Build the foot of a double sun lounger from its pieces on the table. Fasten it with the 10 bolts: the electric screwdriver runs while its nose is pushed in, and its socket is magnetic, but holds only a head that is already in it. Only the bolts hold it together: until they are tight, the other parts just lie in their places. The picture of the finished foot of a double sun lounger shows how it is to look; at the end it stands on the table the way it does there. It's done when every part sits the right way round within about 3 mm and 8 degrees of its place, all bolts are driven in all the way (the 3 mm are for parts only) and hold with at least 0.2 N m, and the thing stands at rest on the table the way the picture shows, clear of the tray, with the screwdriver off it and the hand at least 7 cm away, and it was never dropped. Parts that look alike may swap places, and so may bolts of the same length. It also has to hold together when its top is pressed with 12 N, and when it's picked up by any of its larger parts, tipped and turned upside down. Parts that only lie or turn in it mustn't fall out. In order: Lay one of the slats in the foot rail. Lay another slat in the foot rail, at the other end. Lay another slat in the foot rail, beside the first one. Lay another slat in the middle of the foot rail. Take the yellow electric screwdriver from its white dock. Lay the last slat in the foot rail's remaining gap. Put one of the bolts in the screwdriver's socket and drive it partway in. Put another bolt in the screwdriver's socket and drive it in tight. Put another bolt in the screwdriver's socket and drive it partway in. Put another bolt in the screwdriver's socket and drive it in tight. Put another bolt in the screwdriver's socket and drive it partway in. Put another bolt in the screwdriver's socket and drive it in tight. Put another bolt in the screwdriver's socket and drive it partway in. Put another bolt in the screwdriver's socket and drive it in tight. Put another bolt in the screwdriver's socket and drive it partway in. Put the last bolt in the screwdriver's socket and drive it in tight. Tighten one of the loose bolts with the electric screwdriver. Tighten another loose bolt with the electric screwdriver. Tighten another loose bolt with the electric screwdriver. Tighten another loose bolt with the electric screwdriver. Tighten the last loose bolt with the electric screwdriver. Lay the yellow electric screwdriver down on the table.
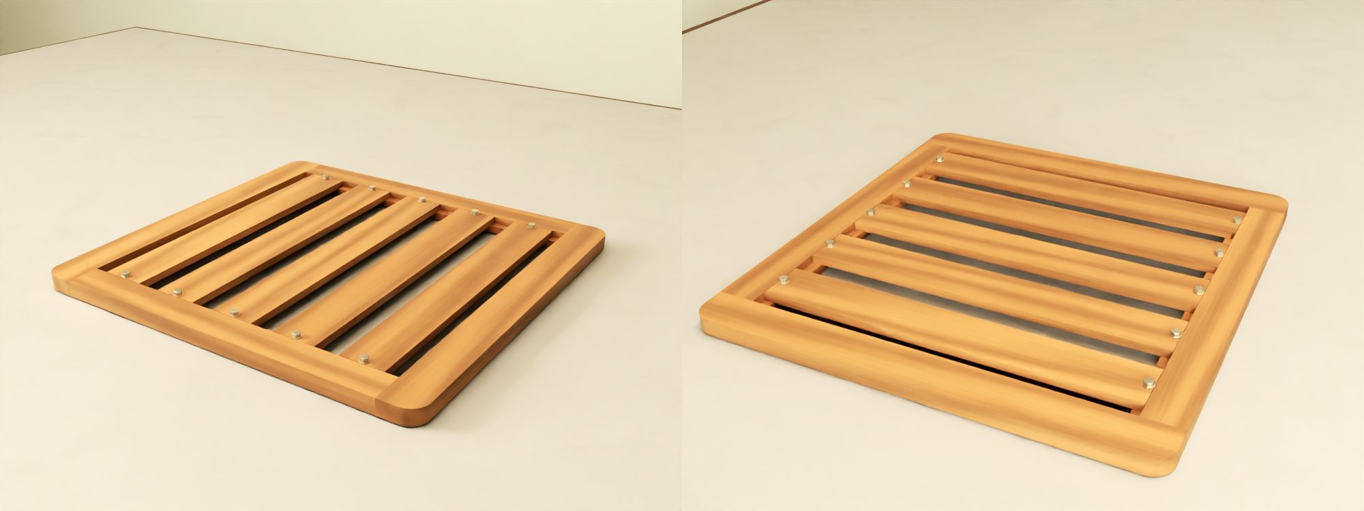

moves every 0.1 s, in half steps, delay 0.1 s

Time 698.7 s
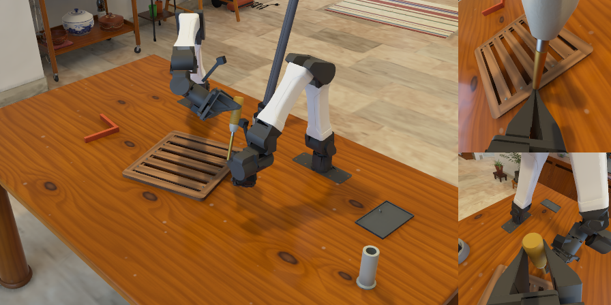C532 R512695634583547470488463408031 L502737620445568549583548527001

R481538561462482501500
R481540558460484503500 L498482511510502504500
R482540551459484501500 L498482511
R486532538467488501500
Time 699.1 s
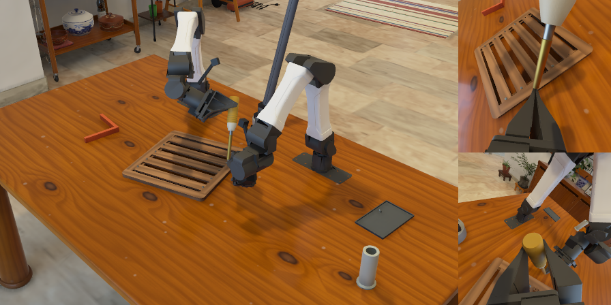C532 R509701647588537469499437422031 L502737620445568549584548527001

R490520521482494503500 L501484511
hold
hold
hold
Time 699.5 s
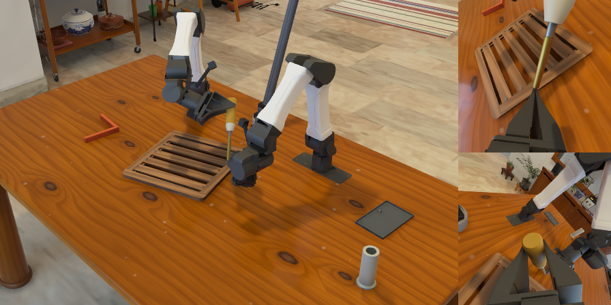C532 R508704650589535469502431428031 L502737620445568549584548527001

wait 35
R498504496500504503500 L501482514513502503500
R495508490498504506500 L503476521517502504500
R492514482494508510500 L506466529524502505500
R487524475494510516500 L507456538532502506500
R485530471494512519500 L507452543536504507500
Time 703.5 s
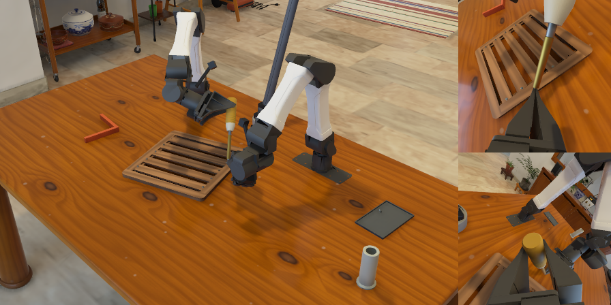C532 R508704649588535468502430428031 L502736620445567550583548528001

R485526474 L507456541
R489520480495510514500 L506464532527502505500
R492510488496506507500 L505480518516502503500
R495502493499502502500 L503492508507500501500
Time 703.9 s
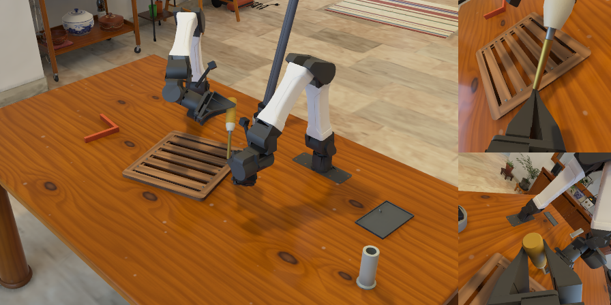C532 R508704650588535469502430428031 L502736621445566551583548528001

R498496496498500499500 L502496504504500501500
R500494497498500499500 L502498504502500501500
R500494497 L502496504
L502496504503500500500
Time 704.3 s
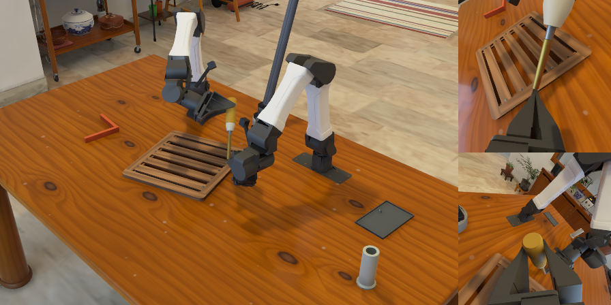C532 R508703650589534469502431428031 L502736620444567550583548528000

hold
hold
hold
hold
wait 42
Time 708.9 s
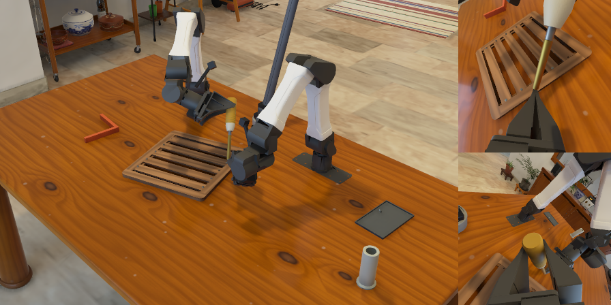C532 R508703650589534469502431428031 L502736620444566550583548528000

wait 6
L502496501
L502496501503502500514
L500496503503502500513
R498494499
hold
R502490501 L503496500500500500500
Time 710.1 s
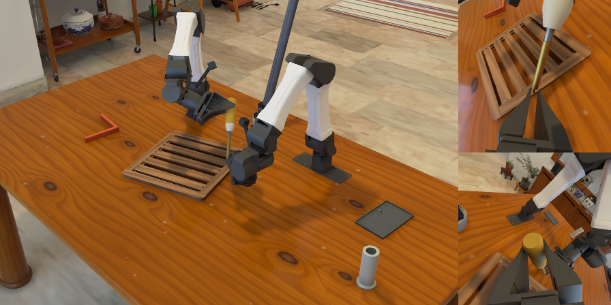C532 R508704649588535469502431428031 L502736620445566550583548528013

R503488505498498496500 L507492492
R502484510500496494500 L514486483498500499500
R497476516502496494500 L523476470494500498500
R489464519509498492500 L535474454487498497500
